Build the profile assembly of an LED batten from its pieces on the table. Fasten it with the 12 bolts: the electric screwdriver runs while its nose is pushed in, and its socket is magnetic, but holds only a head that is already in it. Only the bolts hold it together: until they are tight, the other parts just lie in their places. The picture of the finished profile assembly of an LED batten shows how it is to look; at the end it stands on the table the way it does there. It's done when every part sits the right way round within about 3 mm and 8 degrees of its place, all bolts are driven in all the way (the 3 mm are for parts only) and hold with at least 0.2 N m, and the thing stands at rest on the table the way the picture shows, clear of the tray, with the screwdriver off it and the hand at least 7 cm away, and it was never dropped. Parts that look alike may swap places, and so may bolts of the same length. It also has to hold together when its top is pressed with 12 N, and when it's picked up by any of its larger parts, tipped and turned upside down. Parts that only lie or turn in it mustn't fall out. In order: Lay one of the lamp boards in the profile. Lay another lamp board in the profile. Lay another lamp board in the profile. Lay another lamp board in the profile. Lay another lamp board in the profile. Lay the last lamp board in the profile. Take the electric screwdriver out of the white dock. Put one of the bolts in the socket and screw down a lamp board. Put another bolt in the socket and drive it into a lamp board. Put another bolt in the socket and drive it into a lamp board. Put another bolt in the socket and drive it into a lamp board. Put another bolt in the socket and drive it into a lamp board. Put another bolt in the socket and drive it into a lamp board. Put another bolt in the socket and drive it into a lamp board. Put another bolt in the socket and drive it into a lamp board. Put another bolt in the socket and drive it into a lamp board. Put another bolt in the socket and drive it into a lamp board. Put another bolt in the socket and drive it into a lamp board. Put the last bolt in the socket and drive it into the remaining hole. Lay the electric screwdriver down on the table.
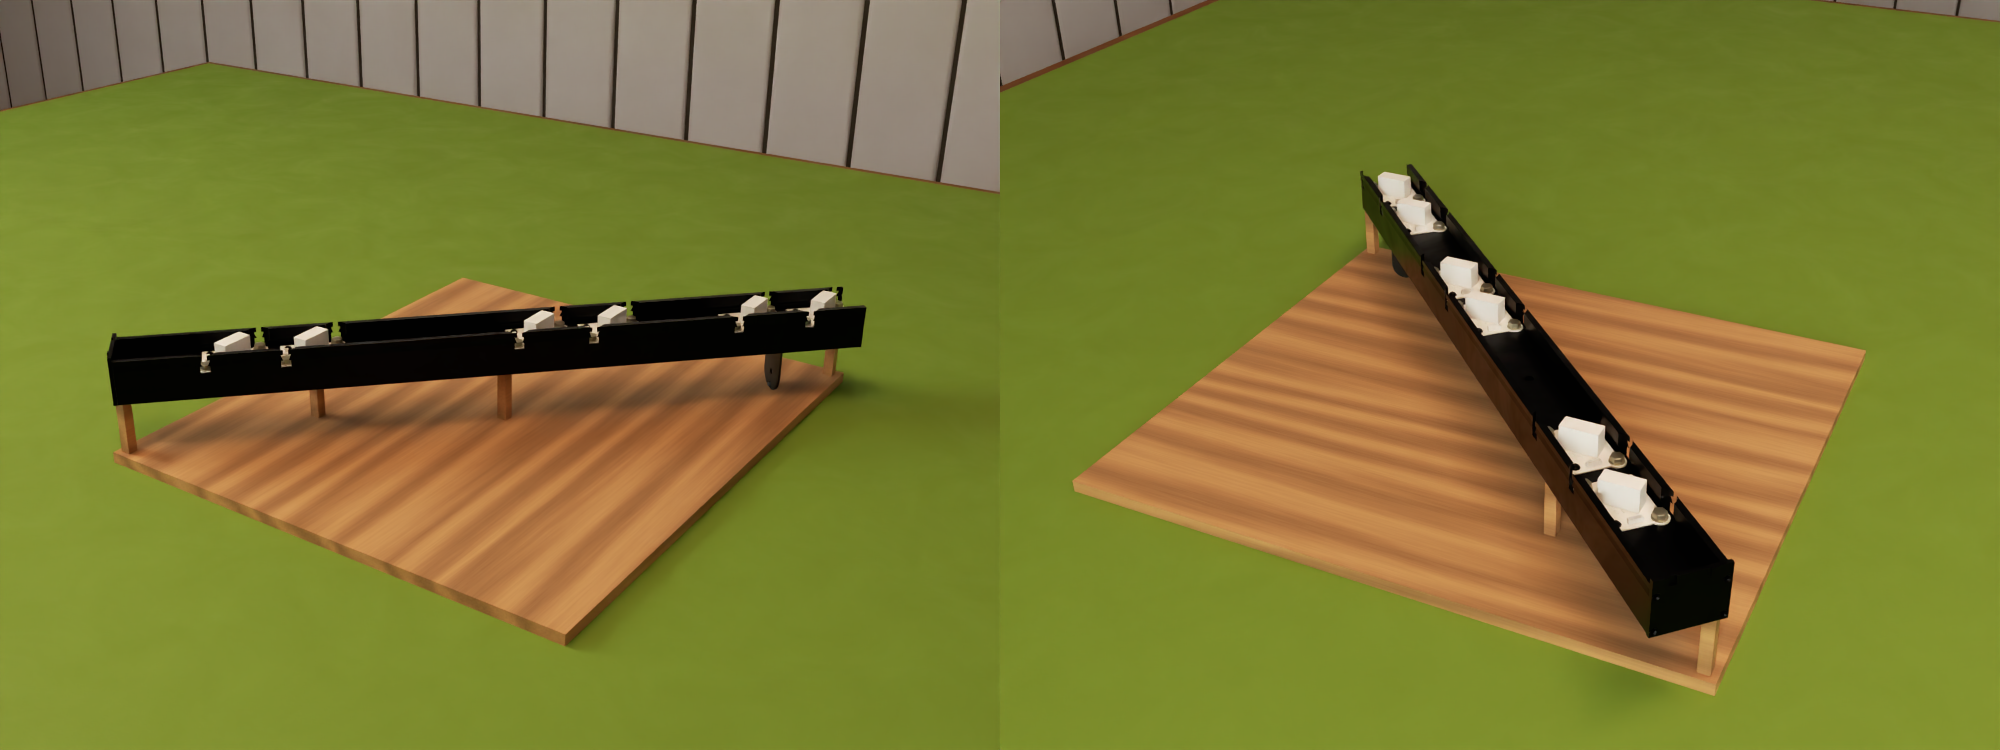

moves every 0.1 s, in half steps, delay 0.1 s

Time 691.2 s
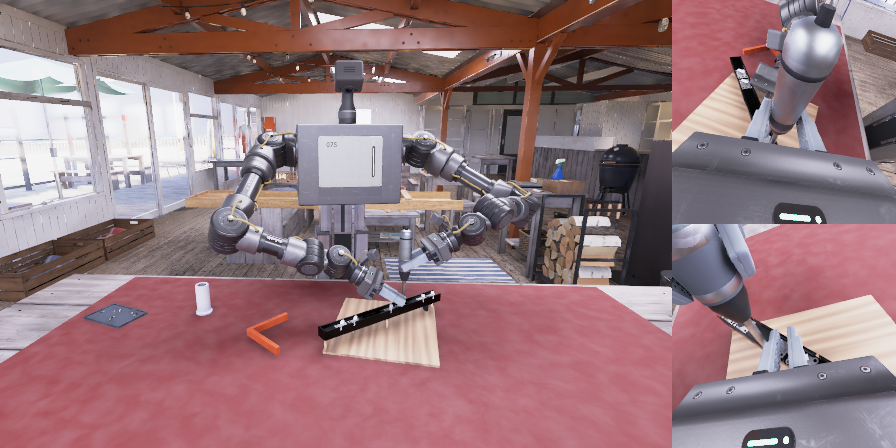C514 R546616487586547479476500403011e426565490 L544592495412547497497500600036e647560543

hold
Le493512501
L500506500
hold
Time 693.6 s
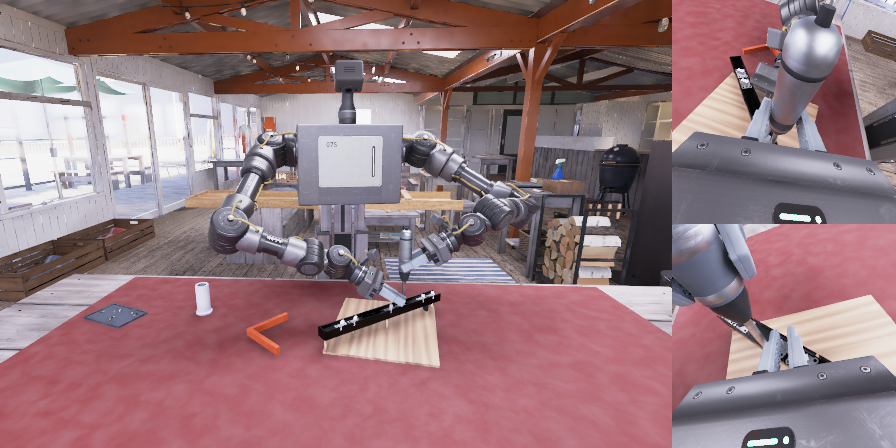C514 R546616487586547479476500403011e426565490 L544592495412547497497500600036e646562544

L500506500
hold
R497512500
L501500499
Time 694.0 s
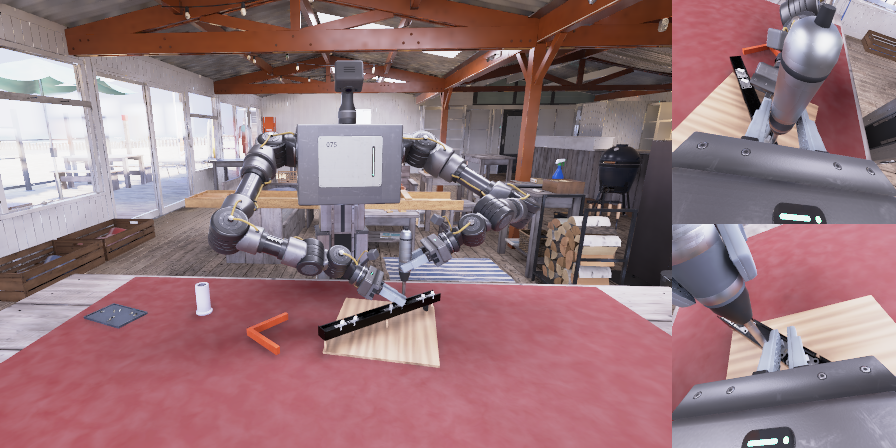C514 R546616487586547479476500403011e426565490 L544592495412547498497500600036e646562543

L501490499
L501484499
L500478500
L500480500
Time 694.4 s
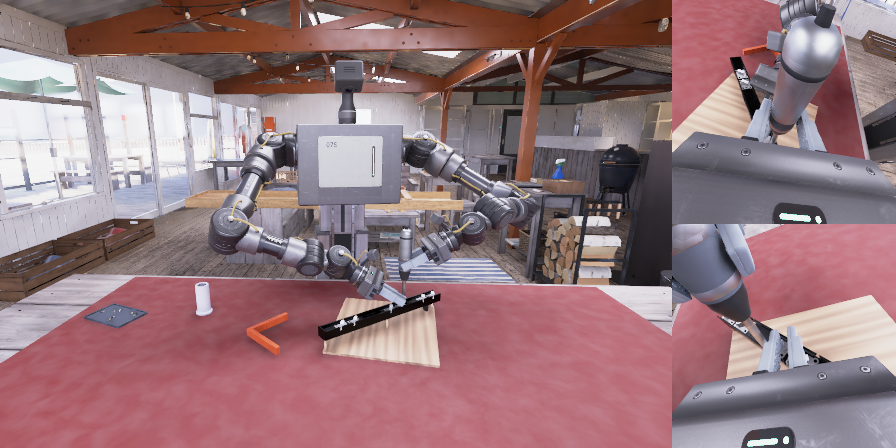C514 R546616487586547479476500403011e426565490 L544591495412548498497500600036e647560543

R497510500
hold
hold
L501498499
